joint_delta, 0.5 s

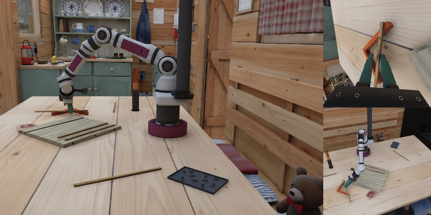R joints 18 61 81 -84 51 21, 460 -318 792, 4 -70 -71, -4 71 -71, 19. Camera 188 1221 1149, -13 -97 -22, -99 12 2

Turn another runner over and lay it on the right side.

R504476504564483447505
